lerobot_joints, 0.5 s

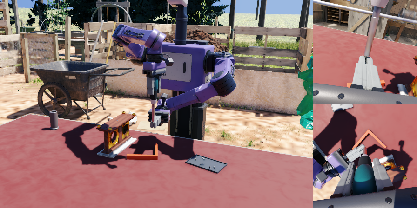R joints 119 -5 71 59 92 106 -55, 521 81 294, 0 0 -100, 98 -18 0, 35. L joints 83 21 58 116 -131 -141 -4, 510 79 141, 97 21 -9, 21 -98 0, 2. Torso joints 715. Base. Camera 1642 650 593, -86 -43 -27, -45 89 2
{"right_j1.pos": 118.5, "right_j2.pos": -5.0, "right_j3.pos": 70.8, "right_j4.pos": 59.4, "right_j5.pos": 91.6, "right_j6.pos": 106.4, "right_j7.pos": -54.6, "right_grip.pos": 37, "left_j1.pos": 83.3, "left_j2.pos": 21.0, "left_j3.pos": 58.1, "left_j4.pos": 116.4, "left_j5.pos": -131.4, "left_j6.pos": -141.2, "left_j7.pos": -4.2, "left_grip.pos": 2, "t1.pos": 715.1, "forward.pos": 0.0, "left.pos": 0.0, "turn_left.pos": 0.0}

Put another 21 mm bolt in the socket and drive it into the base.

{"right_j1.pos": 117.9, "right_j2.pos": -4.5, "right_j3.pos": 70.9, "right_j4.pos": 60.6, "right_j5.pos": 91.5, "right_j6.pos": 105.2, "right_j7.pos": -53.4, "right_grip.pos": 26, "left_j1.pos": 83.0, "left_j2.pos": 20.9, "left_j3.pos": 58.1, "left_j4.pos": 116.2, "left_j5.pos": -131.6, "left_j6.pos": -141.8, "left_j7.pos": -3.9, "left_grip.pos": 5, "t1.pos": 715.2, "forward.pos": 0.0, "left.pos": 0.0, "turn_left.pos": 0.0}
